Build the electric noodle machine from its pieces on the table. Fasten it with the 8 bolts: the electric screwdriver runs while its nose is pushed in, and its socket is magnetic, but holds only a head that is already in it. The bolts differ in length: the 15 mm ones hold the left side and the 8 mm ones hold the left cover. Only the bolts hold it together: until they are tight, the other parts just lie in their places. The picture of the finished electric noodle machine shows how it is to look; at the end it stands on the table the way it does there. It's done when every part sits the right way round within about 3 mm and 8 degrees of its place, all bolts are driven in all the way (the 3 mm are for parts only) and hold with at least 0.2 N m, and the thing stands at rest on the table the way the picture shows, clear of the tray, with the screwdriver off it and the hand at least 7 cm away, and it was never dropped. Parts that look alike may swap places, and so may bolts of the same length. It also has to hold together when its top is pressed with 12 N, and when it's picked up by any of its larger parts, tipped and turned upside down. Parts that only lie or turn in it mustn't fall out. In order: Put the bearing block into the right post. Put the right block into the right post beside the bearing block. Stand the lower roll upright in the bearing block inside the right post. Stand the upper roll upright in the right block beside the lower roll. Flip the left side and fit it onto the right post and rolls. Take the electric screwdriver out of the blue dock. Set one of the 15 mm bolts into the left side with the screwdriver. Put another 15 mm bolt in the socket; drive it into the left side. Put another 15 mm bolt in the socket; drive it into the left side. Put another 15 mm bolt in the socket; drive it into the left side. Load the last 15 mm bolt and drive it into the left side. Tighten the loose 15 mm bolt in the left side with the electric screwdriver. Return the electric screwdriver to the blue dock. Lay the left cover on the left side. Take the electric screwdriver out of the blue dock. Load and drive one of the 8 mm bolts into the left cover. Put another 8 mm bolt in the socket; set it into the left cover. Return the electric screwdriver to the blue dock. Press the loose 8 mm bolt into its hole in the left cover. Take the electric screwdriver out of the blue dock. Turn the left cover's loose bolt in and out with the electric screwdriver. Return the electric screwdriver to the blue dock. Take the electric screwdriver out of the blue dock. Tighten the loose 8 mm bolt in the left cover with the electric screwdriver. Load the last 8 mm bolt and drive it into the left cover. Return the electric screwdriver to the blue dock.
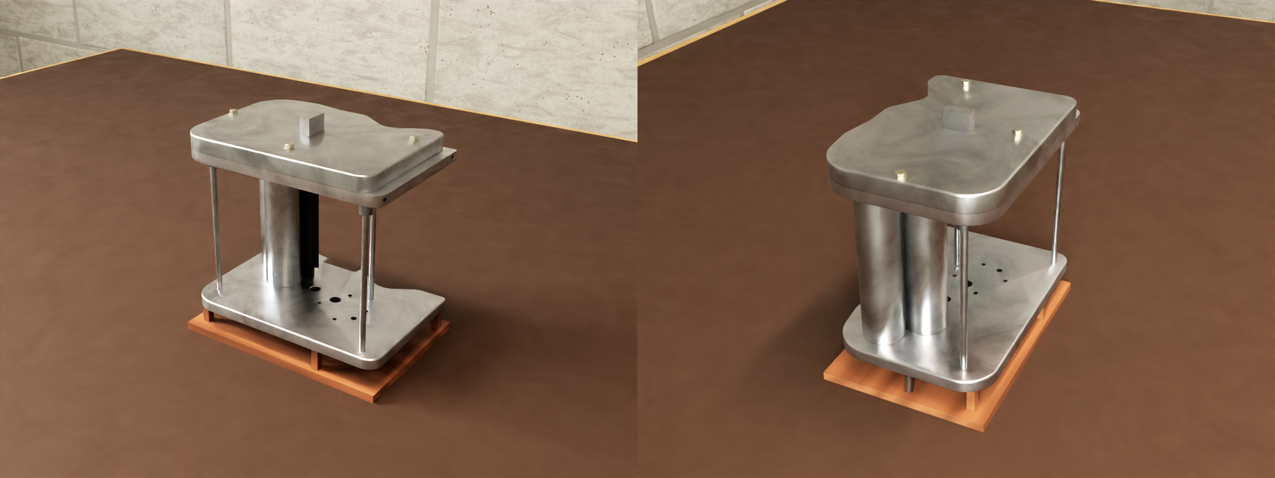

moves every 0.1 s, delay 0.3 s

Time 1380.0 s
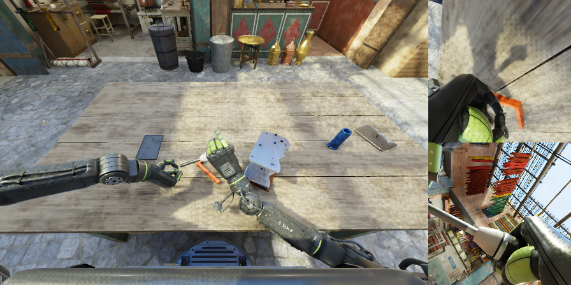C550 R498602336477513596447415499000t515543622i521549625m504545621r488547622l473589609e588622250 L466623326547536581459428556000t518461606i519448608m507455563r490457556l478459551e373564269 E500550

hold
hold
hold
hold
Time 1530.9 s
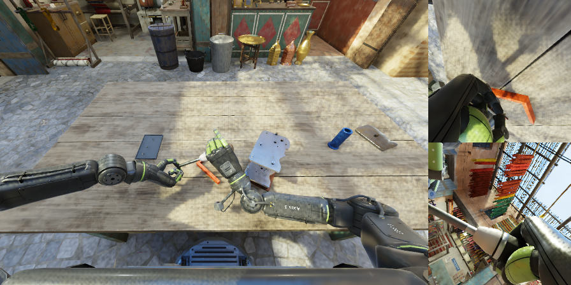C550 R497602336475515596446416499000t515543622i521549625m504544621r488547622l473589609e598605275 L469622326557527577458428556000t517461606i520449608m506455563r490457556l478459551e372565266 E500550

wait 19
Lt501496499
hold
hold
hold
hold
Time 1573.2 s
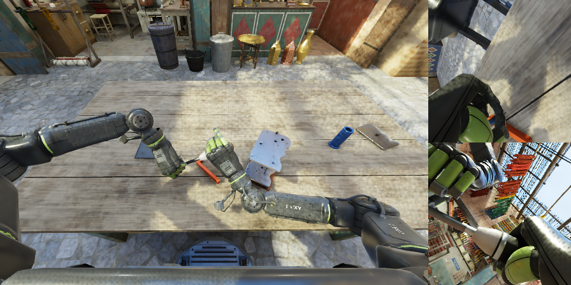C550 R499599333475515596445417499000t515543622i521549625m504544621r488547622l473589609e600603272 L471620322542584535485469594000t518461607i519449608m507455563r490457556l478459551e389561288 E500550

L500499499493504500500i501504498
L500499500491505500500
L500499501491506500500
L500499501491506500500
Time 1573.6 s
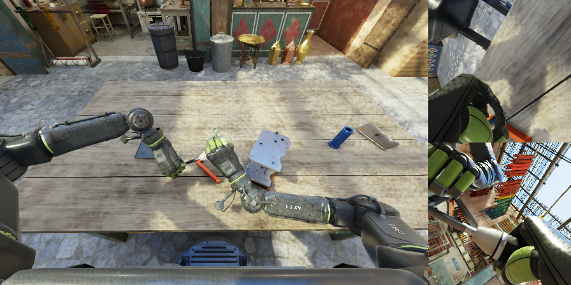C550 R499599333475515596445417499000t515543622i521549625m504544621r488547622l473589609e600603272 L471620321543584533486470594000t518461606i519449607m507455563r490457556l478459551e389561288 E500550

L500499500491505500500e513500511
L500499499491505501500
L500499500492505501500
L500500499494504500500
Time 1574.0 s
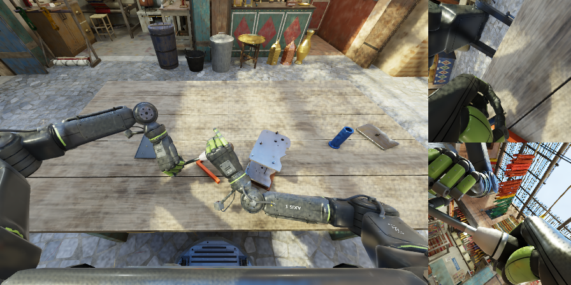C550 R499599333475515596445417499000t515543622i521549625m504544621r488547622l473589609e600603272 L471620321545588516495485599000t518461606i520449608m506455563r490457556l478459551e395563293 E500550

hold
hold
hold
hold
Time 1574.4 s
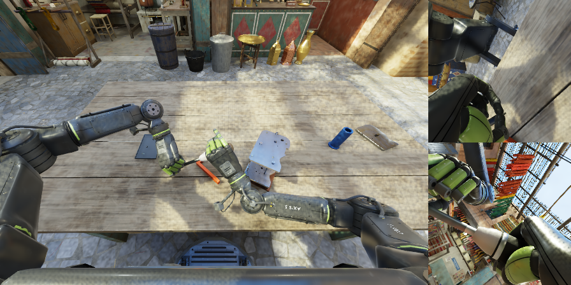C550 R499600333475515596445417499000t515543622i521549625m504544621r488547622l473589609e600603272 L470621321545589504501495600000t518461606i520449608m506455563r490457556l478459551e398564295 E500550

hold
hold
hold
hold
hold
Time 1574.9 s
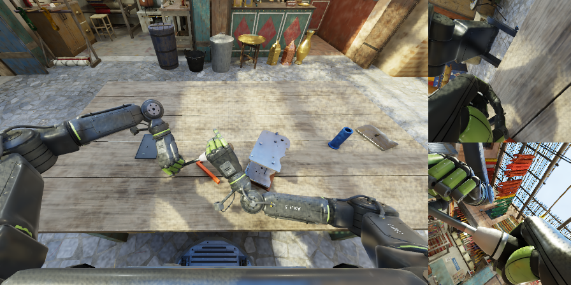C550 R499600333475515596445417499000t515543622i521549625m504544621r488547622l473589609e600603272 L470621321545589504502495600000t518461606i520449608m506455563r490457556l478459551e398564295 E500550

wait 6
Lt501495498
hold
hold
hold
hold
L501498499496502501500
L501498500492504502500
L501499500491506502500
L501499500491506502500
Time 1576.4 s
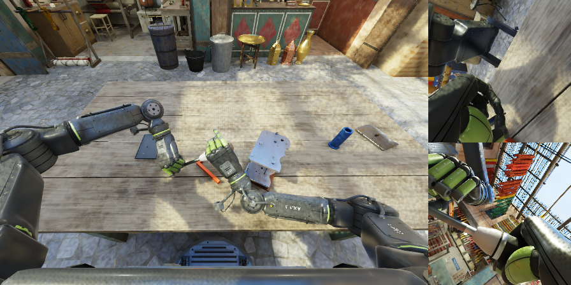C550 R499600333475515596445417499000t515543622i521549625m504544621r488547622l473589609e600603272 L470621321545589504501495600000t518461606i520449608m506455563r490457556l478459551e398564295 E500550

L501499500491506501500
L501499499492505500500
L501499499492505500500
L501499500492505500500
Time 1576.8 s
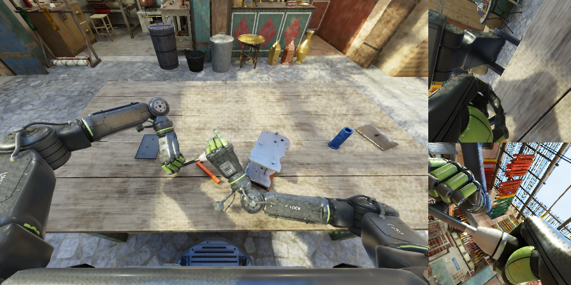C550 R502601334475515596445417499000t515543622i521549625m504544621r488547622l473589609e603603273 L473621322542590489508508599000t518461606i520448608m506455563r490457556l478459551e407566300 E500550

L501499500495503500500
L501499499
hold
hold
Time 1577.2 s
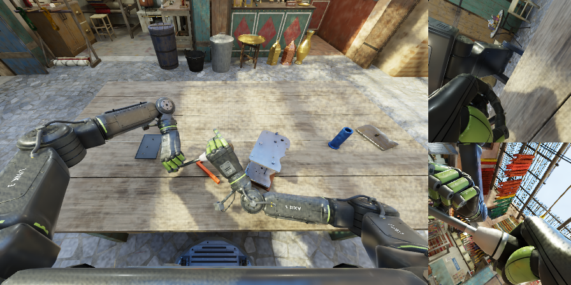C550 R499600333475515596445417499000t515543622i521549625m504544621r488547622l473589609e600603272 L471621320541588475516520597000t518461606i520448608m506455563r490457556l478459551e411567302 E500550

hold
hold
hold
hold
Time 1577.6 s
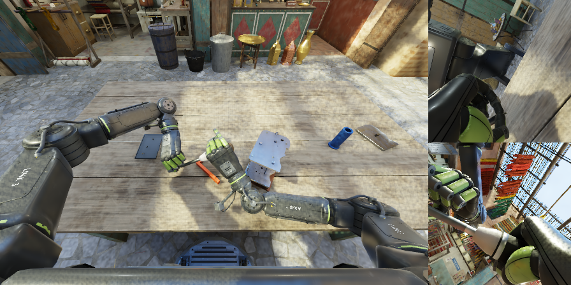C550 R502601334474515595445417499000t515543622i521549625m504544621r488547622l473589609e603603273 L474621321541587473516522596000t518461606i520448608m506455563r490457556l478459551e415568304 E500550

hold
hold
hold
hold
hold
hold
hold
hold
hold
hold
hold
hold
hold
Lt500496498
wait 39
L500499499500501501500
L500498499500501503500
L499498500501501505500
L498498500
L498499499
L497500499
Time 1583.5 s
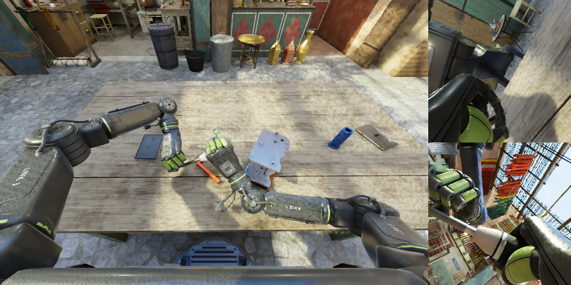C550 R502601334474515595445417499000t515543622i521549625m504544621r488547622l473589609e603603273 L473621322538589473517522596000t518461606i520448608m506455563r490457556l478459551e415567304 E500550

L497501499e500498501
hold
hold
hold
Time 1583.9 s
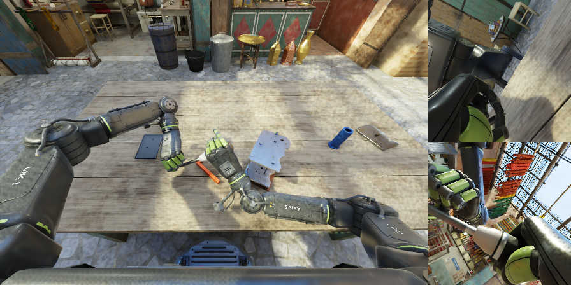C550 R501601334475515596445416499000t515543622i521549625m504544621r488547622l473589609e603604273 L473621322537589474517522596000t518461606i520448608m506455563r490457556l478459551e415567304 E500550

hold
hold
hold
hold
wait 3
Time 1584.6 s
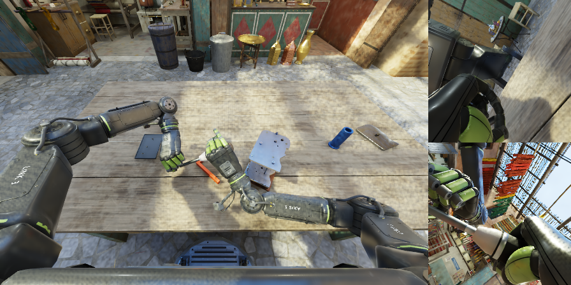C550 R502600334475515596445416499000t515543622i521549625m504544621r488547622l473589609e603604273 L472621322536589474517522596000t517461606i520448608m506455563r490457556l478459551e415566304 E500550

hold
hold
hold
hold
hold
hold
hold
Lt502496498
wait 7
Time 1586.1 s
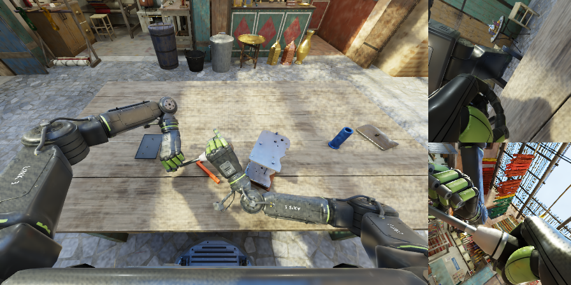C550 R502600334475515596445416499000t515543622i521549625m504544621r488547622l473589609e603604273 L472621322536589474517522596000t518461607i520448608m506455563r490457556l478459551e415566304 E500550

L500500499t500498499i500503498
Lt500499500i500501500
Lt500502500i500498500
Lt500504500i500496500
Lt500507500i499490500m500501502r500501501l500501501
Lt500505500i499492500m500501505r500501504l501502503
Li499495500m500502507l501502505
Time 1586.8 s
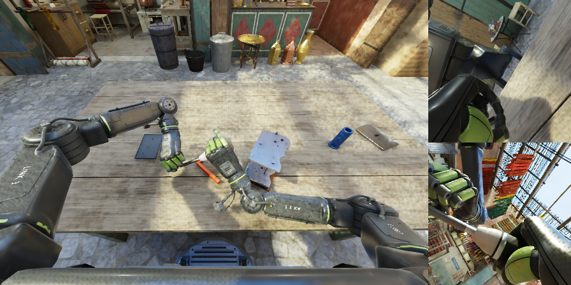C550 R502600334475515596445416499000t515543622i521549625m504544621r488547622l473589609e603604273 L472622322536589474517522596000t518461607i520448608m506455563r490457556l478459551e415566304 E500550

Lm500501507r500501507l501501503
Lm500500506l500500502
Lt499500500r500501505l500500502
L499498499i499500500r500500502
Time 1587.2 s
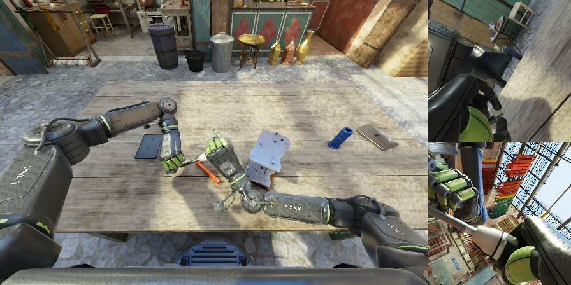C550 R502600334475515596445416499000t515543622i521549625m504544621r488547622l473589609e603603273 L472622322537589474517522596004t518467607i519439608m507456568r490458559l479461554e415566304 E500550

L498495500m500500501l500500502
L495492501r500500501l500500502
L492489502
L489486504l501500502
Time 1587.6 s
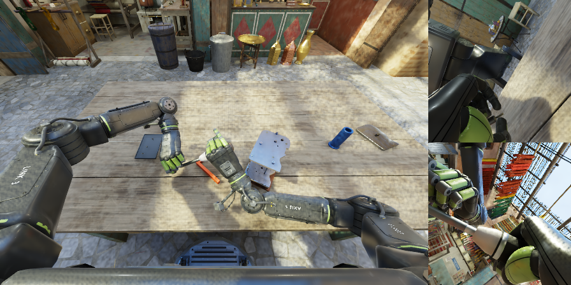C550 R502600334475515596445417499000t515543622i521549625m504544621r488547622l473589609e603603273 L472622322537589474517522596005t517467607i518439608m507457573r490460565l479461557e415566304 E500550

L487482506
R501497499 L489483506
R502494500499502498500 L497489503500497501500
R504490500497503495500 L505494501500494501500
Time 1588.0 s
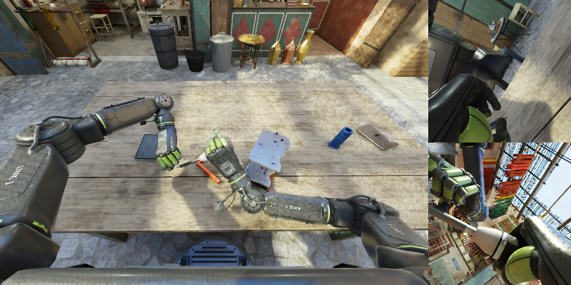C550 R502600334475515596445417499000t515543622i521549625m504544621r488547622l473589609e603603273 L469617323537589474517522596004t517467607i518439608m507457574r490460566l479461559e413564304 E500550

R507485500496505492500 L510495502500490501500e499496500
R510480501495507489500 L514495503500486501500
R512476502494508487500 L518495503500483502500
R512475501493509486500 L520496503501482502500
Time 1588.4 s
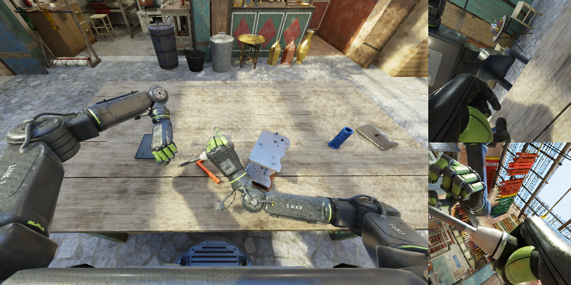C550 R500598333478518596442418501000t515543622i521549625m504544621r488547622l473589609e601602272 L464612324537590475513522597004t517467607i518439608m507457574r490460566l479461560e409562303 E500550

R512474501493509485500 L521494503501481502500
R512475502493509484500e497478526 L520493504501480502500
R514475503492507484500 L520492504501480501500e493495497
R515476503491506484500 L520491504501481501500
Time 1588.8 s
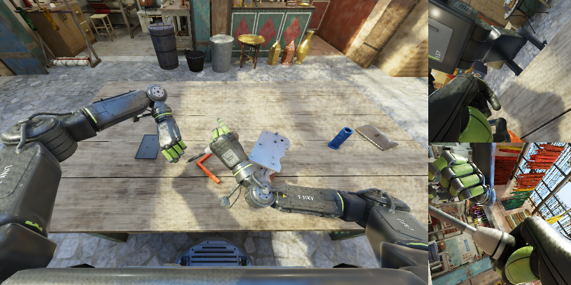C550 R505594337495529595428433517000t515543622i521549625m504544621r488547622l473589609e602600281 L472616329539591486486521597004t517467607i518439608m507457574r490460566l479461560e407566303 E500550

R517477503491504483500 L520492504500481501500
R518479503491502483500 L521494504500481501500
R521477504491501484500 L521495504501481502500
R523476504491499485500 L522494504501481502500
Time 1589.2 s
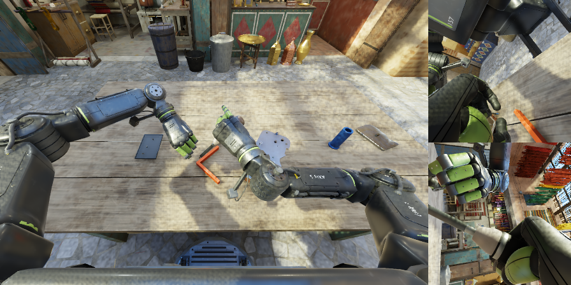C550 R512580336511538592418451530000t515543622i521549625m504544621r488547622l473589609e602586286 L480608329539592497462520590004t517467607i518439608m507457574r490460566l479461560e405560300 E500550

R525475505491496485500 L522493504501480501500e497492500
R528476505491494485500e527458485 L521492504500480501500
R530477504492491487500 L521491503500481501500e501490501
R532476504495488490500 L522489504500481501500
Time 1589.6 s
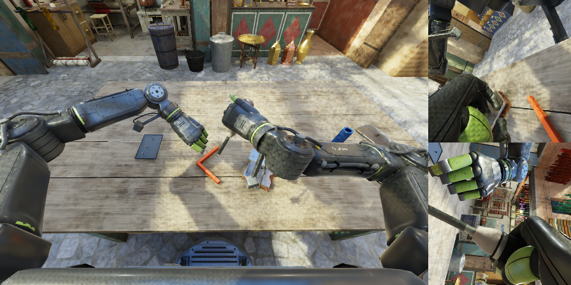C550 R520577340522544587409477535000t515543622i521549625m504544621r488547622l473589609e606575293 L489611334536593508437518576004t517467607i518439608m507457574r490460566l479461560e403564301 E500550

R532483504497485492500 L521495504499481502500
R531484504501484494500 L521492505499481501500
R531488504504483496500 L523492503499481501500e510479506
R530493503507484498500e521499454 L523493503499480501500
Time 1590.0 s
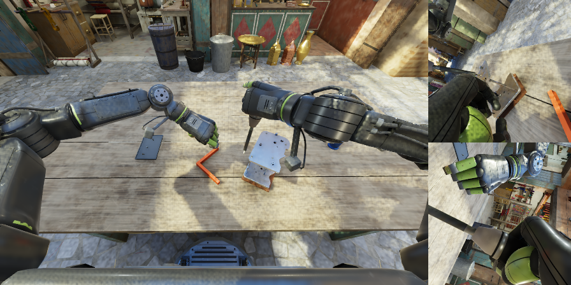C550 R533569342520548585403499524000t515543622i521549625m504544621r488547622l473589609e619560283 L498609336530594517418517554004t517467607i518439608m507457574r490460566l479461560e403560302 E500550

R528499503509485500500 L522493504499480501500e517469507
R524506502509486500500 L519496503498481501500
R519504503509489501500 L520490505499481501500
R513508502507493501500 L520493506499480501500e537449503
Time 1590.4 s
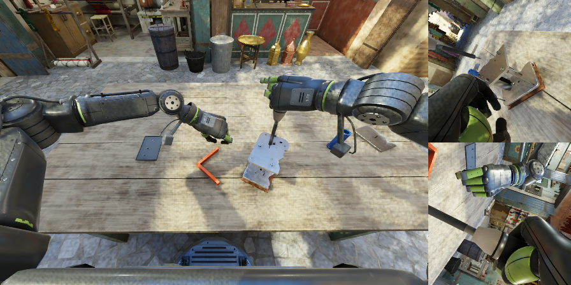C550 R545561341502542591400505500000t515543622i521549625m504544621r488547622l473589609e629553259 L506603335522595523405516528004t517467607i518439608m507457574r490460566l479461560e406549301 E500550

R507511501504496500500 L519493506499481501500e540451500
R503510500 L518493505499482501500e535467500
R499507499 L517494504498483501500
R498504499 L515495504499485501500
